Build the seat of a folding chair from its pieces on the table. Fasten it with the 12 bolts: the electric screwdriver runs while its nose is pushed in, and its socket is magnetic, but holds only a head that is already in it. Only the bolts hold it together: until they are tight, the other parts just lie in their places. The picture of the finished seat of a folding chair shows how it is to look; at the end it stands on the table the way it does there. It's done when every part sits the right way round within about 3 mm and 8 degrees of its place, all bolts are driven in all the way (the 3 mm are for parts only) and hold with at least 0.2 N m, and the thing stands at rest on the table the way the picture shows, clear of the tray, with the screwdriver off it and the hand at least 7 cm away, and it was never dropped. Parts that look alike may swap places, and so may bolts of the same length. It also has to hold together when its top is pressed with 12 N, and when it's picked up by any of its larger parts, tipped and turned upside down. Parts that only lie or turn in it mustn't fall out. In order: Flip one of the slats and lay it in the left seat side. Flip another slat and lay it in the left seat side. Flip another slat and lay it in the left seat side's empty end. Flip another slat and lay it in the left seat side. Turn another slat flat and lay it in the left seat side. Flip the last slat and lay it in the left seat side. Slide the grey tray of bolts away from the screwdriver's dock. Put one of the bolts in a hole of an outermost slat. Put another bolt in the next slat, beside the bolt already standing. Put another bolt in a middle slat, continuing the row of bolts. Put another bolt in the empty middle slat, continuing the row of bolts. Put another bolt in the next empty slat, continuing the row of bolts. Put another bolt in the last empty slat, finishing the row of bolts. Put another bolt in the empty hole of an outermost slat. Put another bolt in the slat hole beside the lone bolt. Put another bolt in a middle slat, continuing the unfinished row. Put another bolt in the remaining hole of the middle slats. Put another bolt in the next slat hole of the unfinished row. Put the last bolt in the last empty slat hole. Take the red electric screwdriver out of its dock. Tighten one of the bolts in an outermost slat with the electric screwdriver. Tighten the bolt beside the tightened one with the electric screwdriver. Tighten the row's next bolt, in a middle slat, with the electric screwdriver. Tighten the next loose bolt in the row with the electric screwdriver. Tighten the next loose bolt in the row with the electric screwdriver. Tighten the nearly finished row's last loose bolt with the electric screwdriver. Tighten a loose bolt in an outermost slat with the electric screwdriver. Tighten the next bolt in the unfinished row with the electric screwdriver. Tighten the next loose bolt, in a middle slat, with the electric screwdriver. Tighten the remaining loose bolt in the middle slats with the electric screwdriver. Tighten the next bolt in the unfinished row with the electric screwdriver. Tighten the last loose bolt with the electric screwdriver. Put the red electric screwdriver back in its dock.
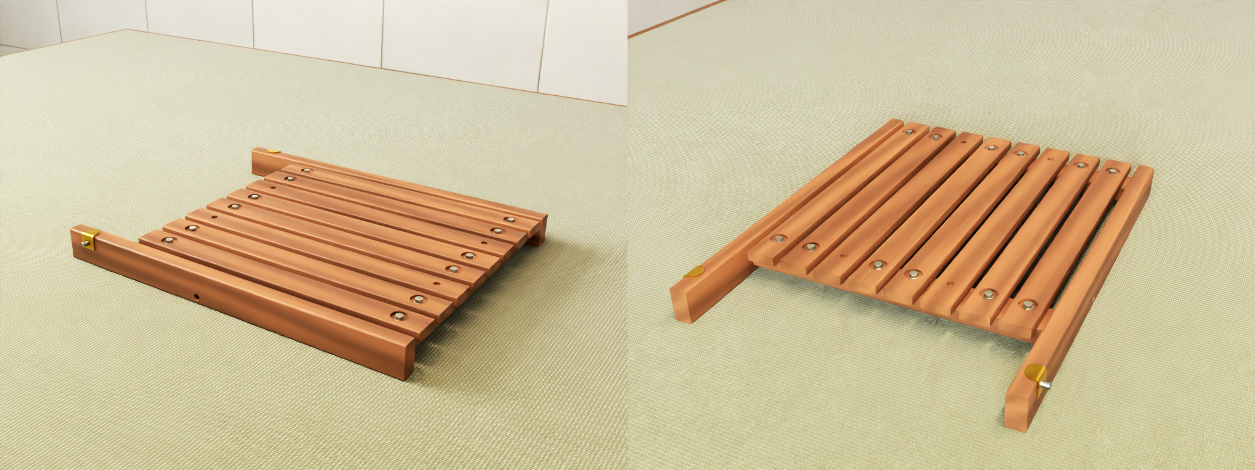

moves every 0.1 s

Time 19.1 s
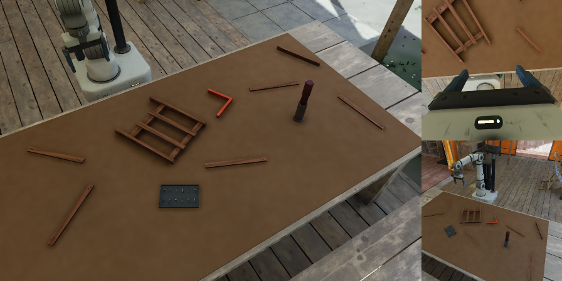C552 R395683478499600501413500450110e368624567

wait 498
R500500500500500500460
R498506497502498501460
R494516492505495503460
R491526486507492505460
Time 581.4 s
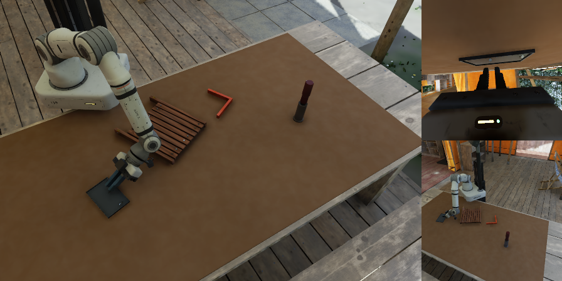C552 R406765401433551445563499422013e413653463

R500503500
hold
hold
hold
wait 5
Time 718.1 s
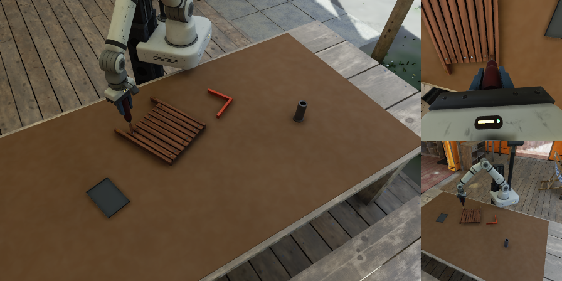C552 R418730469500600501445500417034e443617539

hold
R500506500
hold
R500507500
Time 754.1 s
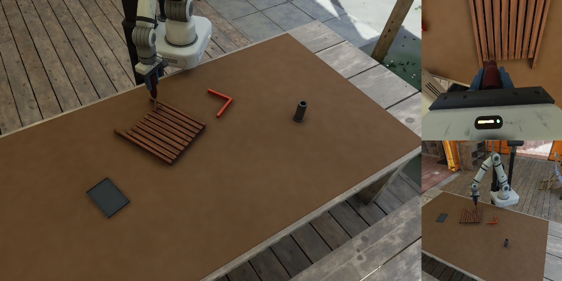C552 R441729502500600500445500417034e456602563

hold
hold
R500505501
hold
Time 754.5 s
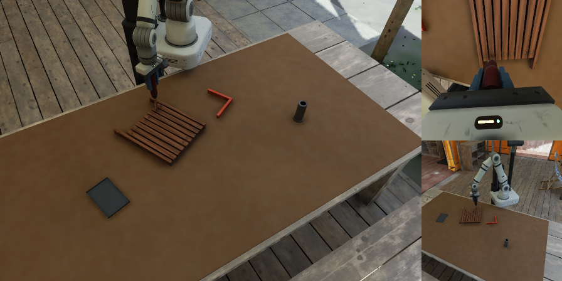C552 R441729502500600500445500416034e456602563

hold
hold
R500505500
hold
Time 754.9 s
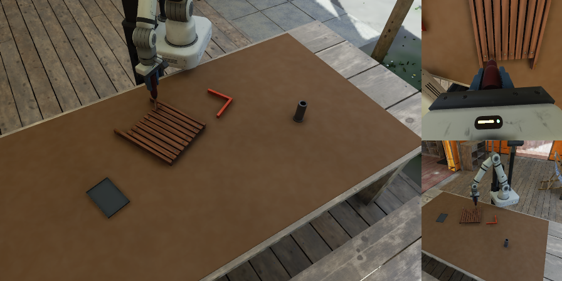C552 R441730502500600500445500417034e456602563

R500504500
R500505500
hold
hold
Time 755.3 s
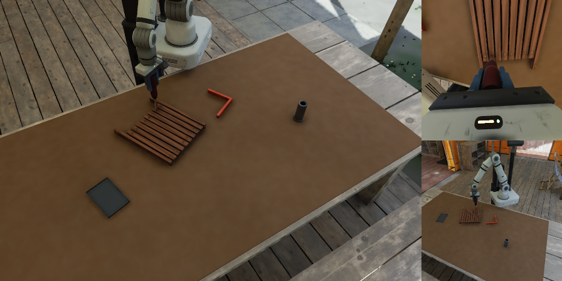C552 R441730502500600500445500417034e455602562

hold
R500505500
hold
hold
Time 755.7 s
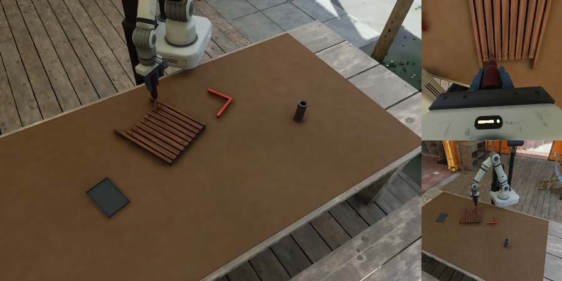C552 R441730502500600500445500417034e455602562

R500505500
hold
hold
R500505500
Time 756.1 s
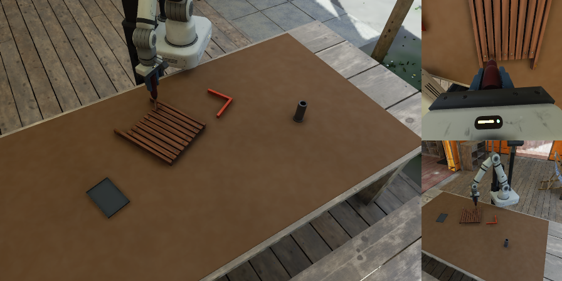C552 R441730502500600500445500417034e455603562

hold
R500505500
hold
hold
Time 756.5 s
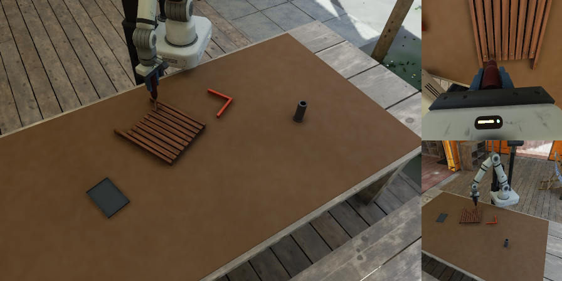C552 R441731502500600500445500417034e455603562

R500505500
hold
hold
R500505500
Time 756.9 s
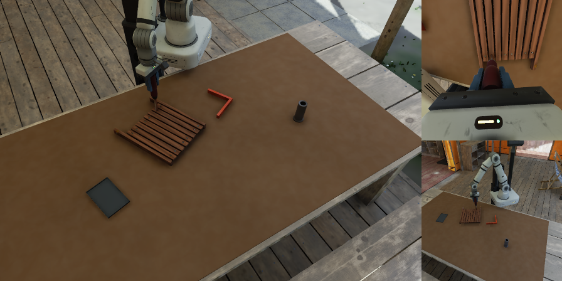C552 R441731502500600500445500416034e455603562

hold
hold
hold
hold
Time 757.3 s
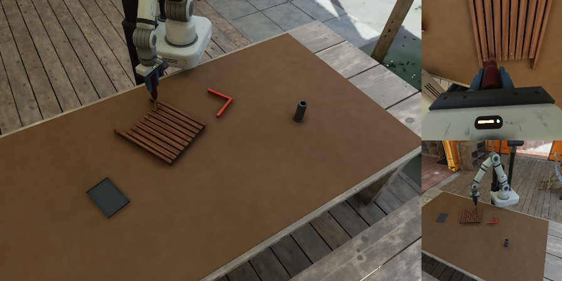C552 R441731502500600500445500417034e455603562

hold
R499505499501500499500
R495503494504500497500
R491501488509500495500
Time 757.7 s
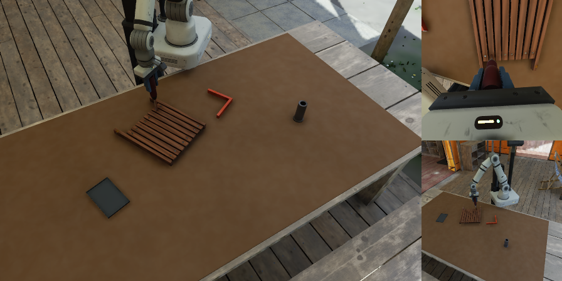C552 R440730500503600505445506417034e454603560

R489501482512500492500
R487503480514500491500
R486505479514500491500
R486505480513500491500
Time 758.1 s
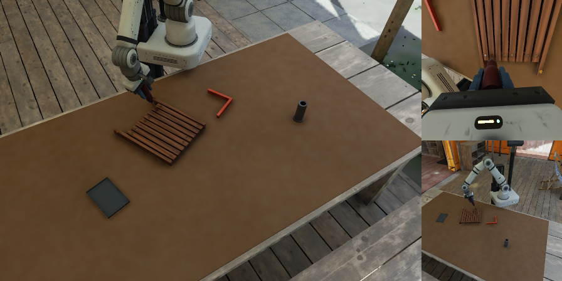C552 R434731492517595527448532421034e447613545

R490504484510500493500
R494501490507500495500
R499497498
R504492505498501501500
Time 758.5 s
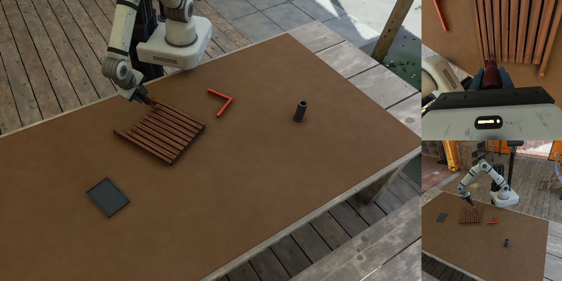C552 R432732489523591536450542424034e443620536

R511486513493500505500
R517483519489500508500
R521483524486500509500
R521486526485500509500
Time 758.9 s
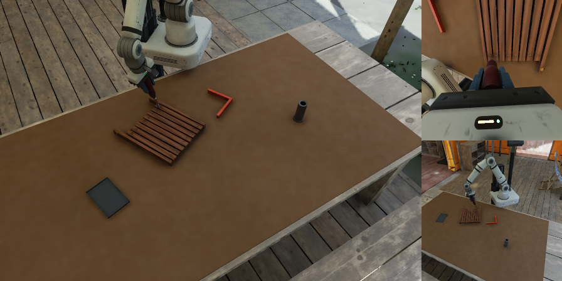C552 R440725497512598518446522419034e450608551

R518491526486500509500
R515495523488500509500
R511498516491500506500
R507499510494500503500
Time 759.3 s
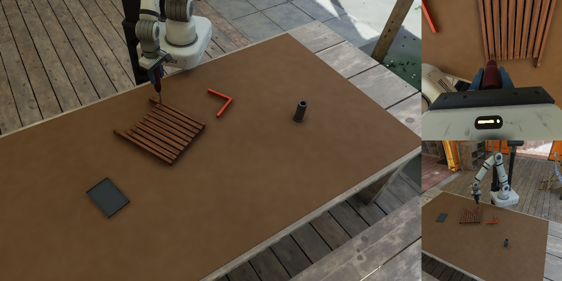C552 R445724506501600502445502417034e458600568

R503499504
R501499501
hold
R500499500500500501500
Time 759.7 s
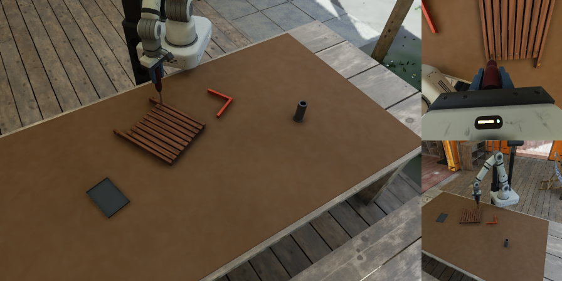C552 R446724506500600501445501417034e459599571

R500499500
hold
hold
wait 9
R499500501
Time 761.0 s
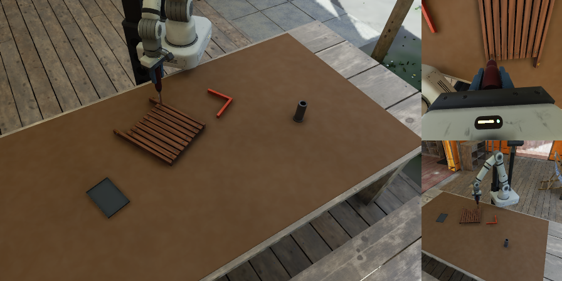C552 R446724506499600500445500417034e459599571

R496502502
R494504503
R496505502
R499505501
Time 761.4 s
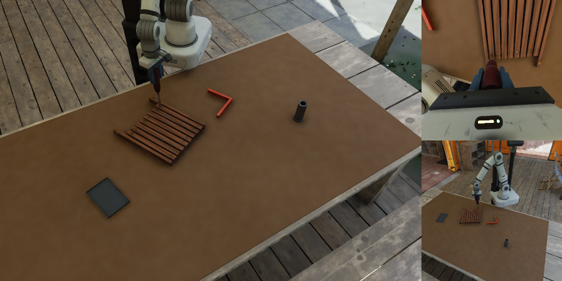C552 R444726507500600500445500417034e458600570

R500504500
R500504500
R500503500
R500503500
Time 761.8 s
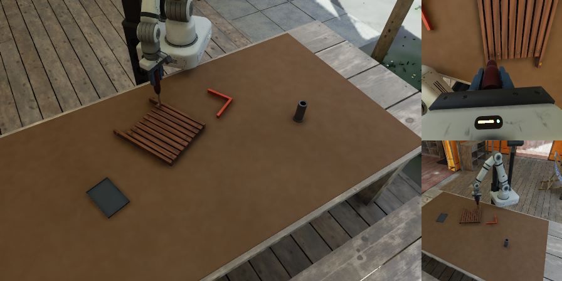C552 R444728507499600501445500417034e458600568

R500503500
R500503500
R500504501
R500505500
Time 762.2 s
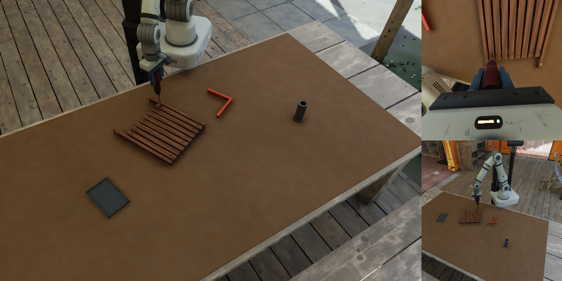C552 R444729507500600500445500417034e457600567

R500505500
hold
hold
hold
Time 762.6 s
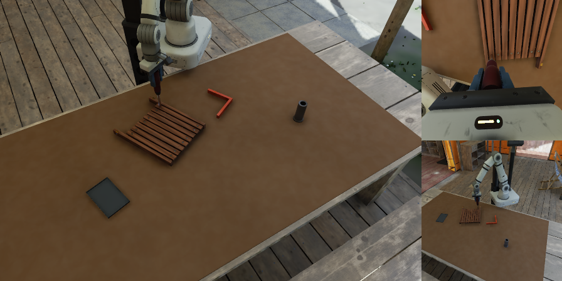C552 R444729507500600501445500417034e457601567

hold
hold
hold
R500504501
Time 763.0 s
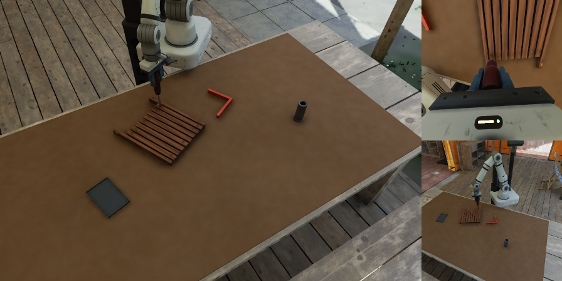C552 R444729507500600500445500417034e457601567

hold
R500505500
hold
hold
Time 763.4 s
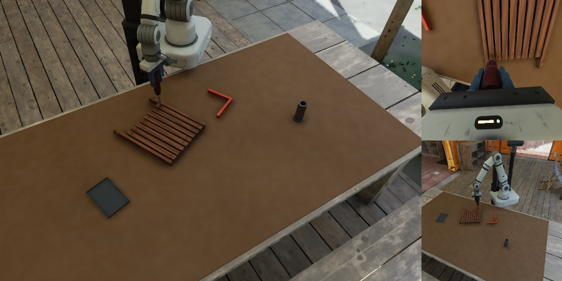C552 R444730507500600501445500417034e457601566

hold
R500505501
hold
hold
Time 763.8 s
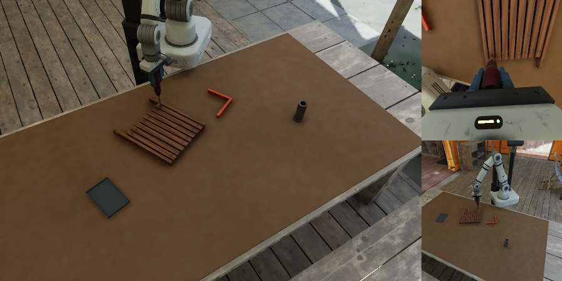C552 R444730507500600500445500417034e457601566

R500505500
hold
hold
hold
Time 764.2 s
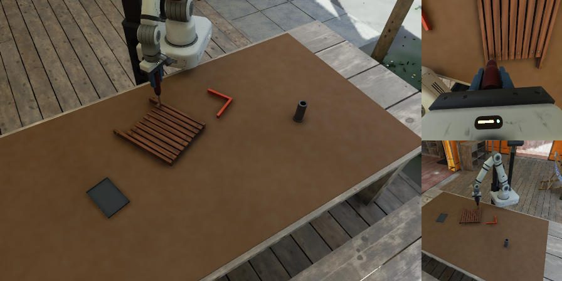C552 R444730507500600500445500417034e457601566

R500505501
hold
R500505500
R500505500
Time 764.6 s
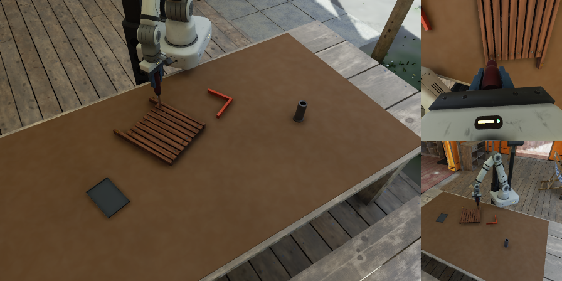C552 R444730507500600500445500417034e457601566

hold
hold
R500505501
hold
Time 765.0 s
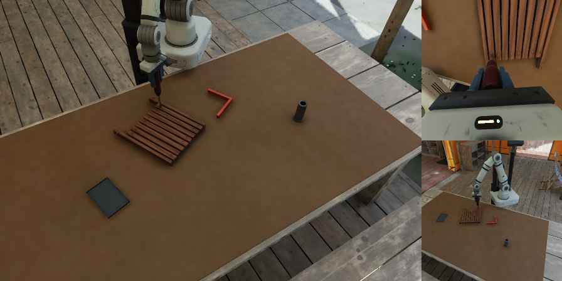C552 R444730507500600500445500417034e457601566

R500505500
R500505500
hold
hold
